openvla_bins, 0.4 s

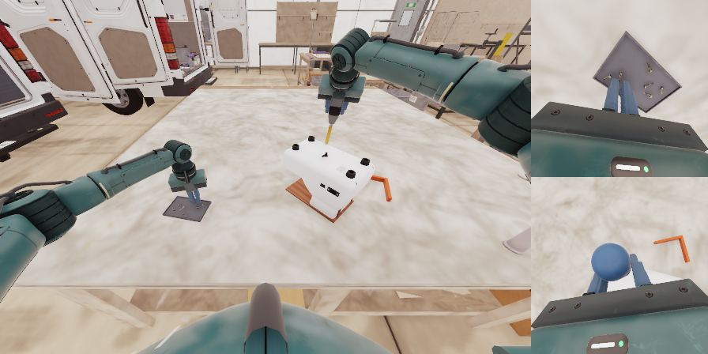R 226 -220 576, 22 23 95, 93 23 -27, 36. L -258 85 657, 0 77 64, -97 16 -19, 6. Base. Head 0 40. Camera 523, 0 -77 -64

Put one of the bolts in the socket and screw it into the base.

128 129 129 128 128 128 61 128 128 128 128 128 128 19 128 128 128 128 128
